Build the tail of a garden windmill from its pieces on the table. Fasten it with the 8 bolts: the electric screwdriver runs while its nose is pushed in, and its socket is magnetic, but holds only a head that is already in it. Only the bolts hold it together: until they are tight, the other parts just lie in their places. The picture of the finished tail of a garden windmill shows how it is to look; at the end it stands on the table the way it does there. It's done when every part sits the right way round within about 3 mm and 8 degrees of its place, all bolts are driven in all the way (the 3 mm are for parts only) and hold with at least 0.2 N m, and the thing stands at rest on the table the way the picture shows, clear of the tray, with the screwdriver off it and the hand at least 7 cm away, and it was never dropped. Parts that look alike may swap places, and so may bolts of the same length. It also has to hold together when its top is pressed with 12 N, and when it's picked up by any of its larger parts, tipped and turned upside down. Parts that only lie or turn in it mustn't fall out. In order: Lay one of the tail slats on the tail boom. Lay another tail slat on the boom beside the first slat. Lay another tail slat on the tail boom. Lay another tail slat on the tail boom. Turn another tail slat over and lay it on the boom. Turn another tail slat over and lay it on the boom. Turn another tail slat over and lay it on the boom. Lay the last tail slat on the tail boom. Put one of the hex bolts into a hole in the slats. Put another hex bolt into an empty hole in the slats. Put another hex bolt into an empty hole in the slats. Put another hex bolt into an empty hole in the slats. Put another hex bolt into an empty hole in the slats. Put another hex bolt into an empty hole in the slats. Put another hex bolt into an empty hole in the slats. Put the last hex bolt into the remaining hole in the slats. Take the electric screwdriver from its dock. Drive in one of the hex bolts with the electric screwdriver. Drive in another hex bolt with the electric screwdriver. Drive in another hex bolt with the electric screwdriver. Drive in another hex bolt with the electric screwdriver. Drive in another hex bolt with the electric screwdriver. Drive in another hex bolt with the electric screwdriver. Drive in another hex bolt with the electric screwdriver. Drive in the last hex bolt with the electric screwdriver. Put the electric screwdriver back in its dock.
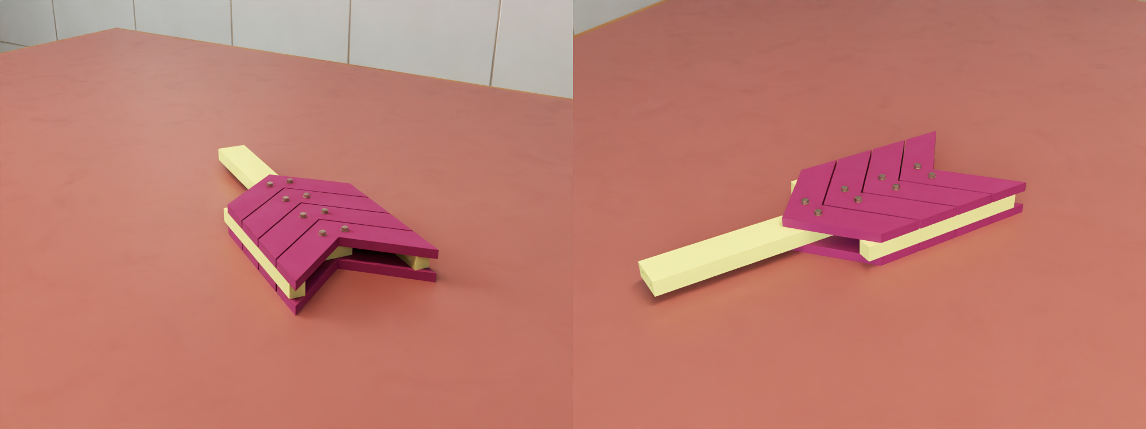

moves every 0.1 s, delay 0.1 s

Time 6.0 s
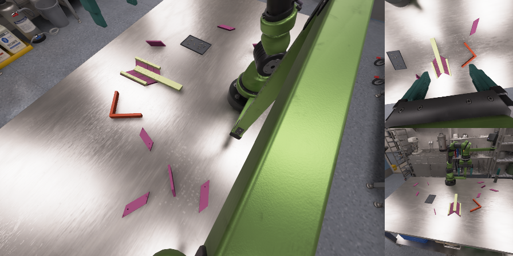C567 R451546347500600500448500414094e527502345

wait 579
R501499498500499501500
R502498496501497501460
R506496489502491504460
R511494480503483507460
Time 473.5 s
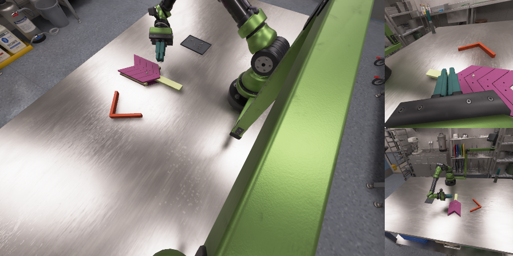C567 R458606376488531406401500513006e503536387

R479510481489527503500
R486513487492520503500
R493514493496511502500e493508497
R498513496499505501500
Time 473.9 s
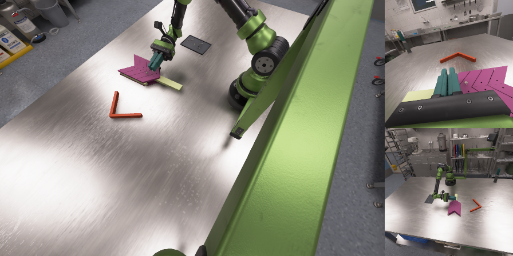C567 R450610368455514412411501546006e501536384

R500509498
R500505500500500500500
hold
hold
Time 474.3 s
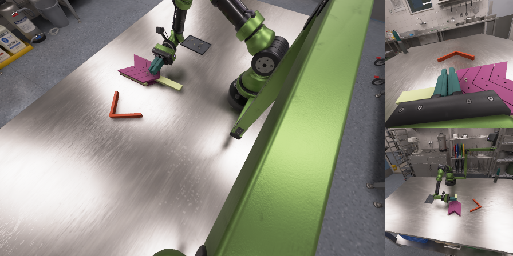C567 R450613368452514413412501548006e499539384

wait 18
R500502500
R500504500500500499500
R500504500
R500503499
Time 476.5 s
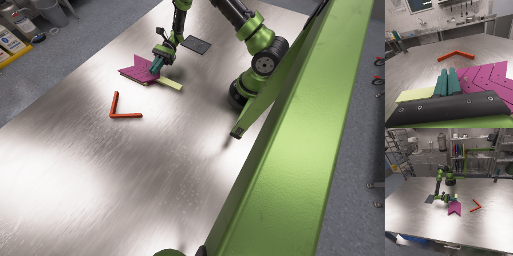C567 R450614368453514413412501548006e499539384

R500502500
R500502500
hold
hold
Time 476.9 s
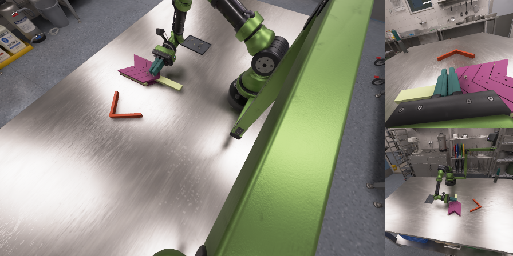C567 R450615368453514413412502548006e499540384

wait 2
Re507499508
hold
R500500500
hold
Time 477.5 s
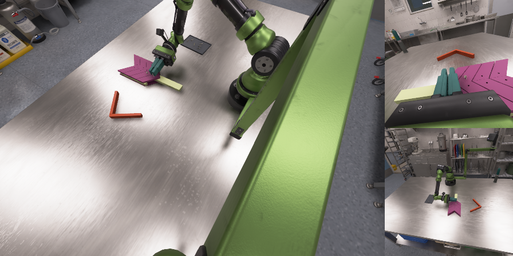C567 R450615368453514413412501548006e500540386

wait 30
R500501500
R500502500
R500503499500500500507
hold
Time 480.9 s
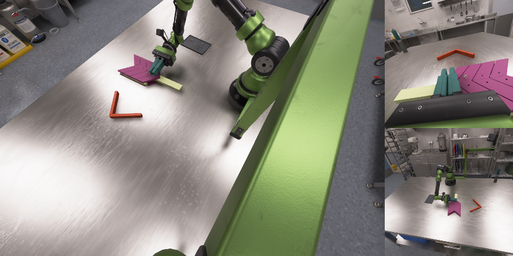C567 R450616368453514413412502548006e500540386

hold
hold
hold
R500498501
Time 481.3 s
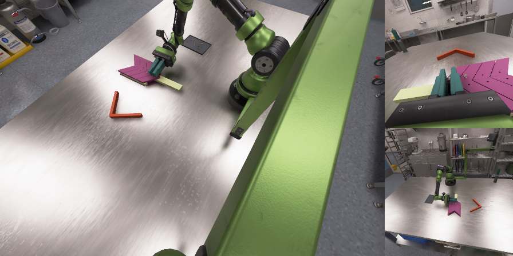C567 R450616368453514413412502548013e500540386

R500495501
R500489502501502500500
R501485506502506498500
R503483514505513496500
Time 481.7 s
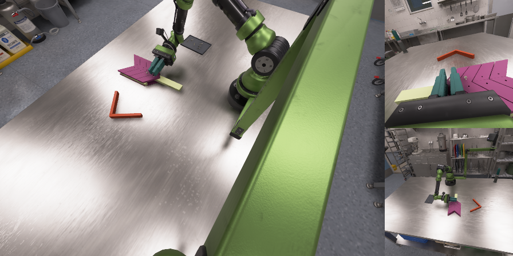C567 R450614368452515414413501549013e501538386

R505485521508520493500
R506489528510527491500
R509494533511531488500
R512496536510534486500
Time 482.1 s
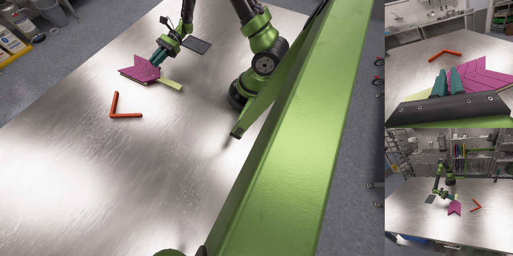C567 R452608376432528432430502571013e506525378

R514497538508535484500
R517500538506536483500
R519501538505537482500e517478461
R521502537502537481500
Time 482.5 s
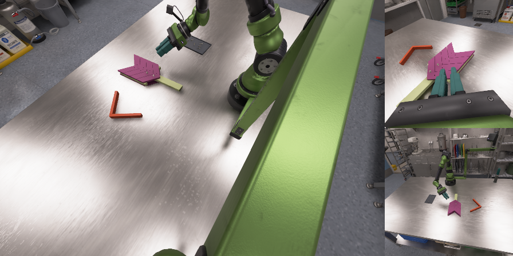C567 R457607392418552477474503597013e513512363

R522503536499536481500
R523503534497535482500
R523503530496534484500
R522503526495531486500
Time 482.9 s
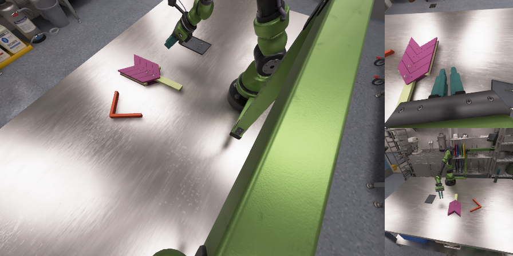C567 R467608407434573517528503596013e520505351

R520504523494527488500e490505488
R520504523492527489500e469517478
R522504523490531489500e455529474
R525505523487534489500
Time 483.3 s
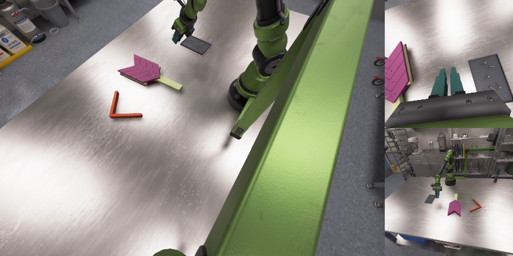C567 R476610418460586532565502576013e516508345

R527508522485536490500
R528510521484537492500
R527510520483535495500
R525511518484533497500
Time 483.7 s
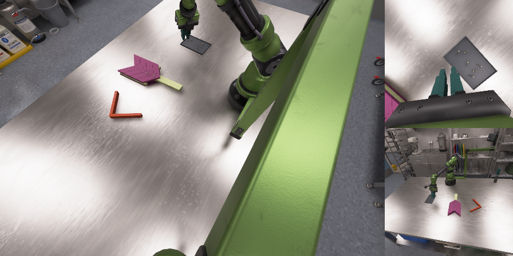C567 R487613427490596525594502533013e498523343

R521515515485530498500
R517518513487526499500
R512518509491517501500
R507516504495509501500
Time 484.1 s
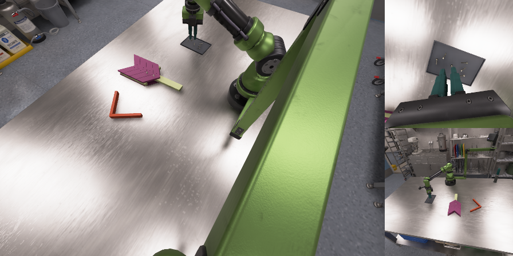C567 R497619434500600505599500488013e492533359

R503511502498504500500
R500506501
hold
hold
